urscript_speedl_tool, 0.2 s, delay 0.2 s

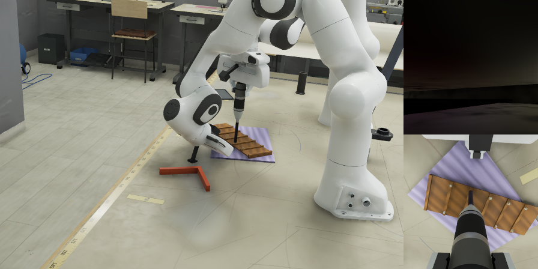R 166 486 1636, 0 100 0, -73 0 69, 37. L 95 679 1581, 55 65 53, -70 0 72, 0. Camera 701, 3 37 93, 100 -7 0

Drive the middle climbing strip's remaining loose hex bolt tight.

speedl(in_tool([-0.032, 0.102, -0.022, 0.00, 0.00, 0.00]), a=5) # right
rq_move(255) # right
speedl(in_tool([0.000, 0.000, 0.000, 0.00, 0.00, 0.00]), a=5) # left
rq_move(254) # left
